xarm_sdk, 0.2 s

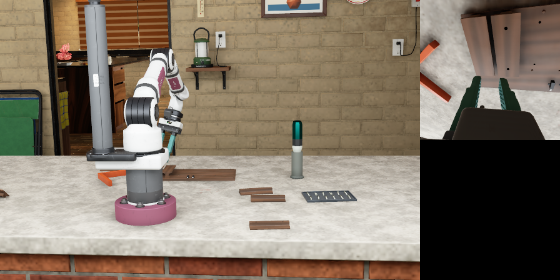R 446 40 69, -32 24 -92, -19 -96 -18, 26. Camera -1460 -347 487, 98 11 -18, 11 -99 -2
arm.set_servo_cartesian([445.6, 40.2, 68.7, -168.7, 20.6, -7.3])
arm.set_gripper_position(279)

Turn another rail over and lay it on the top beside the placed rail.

arm.set_servo_cartesian([436.3, 54.9, 74.2, -166.0, 25.9, -14.3])
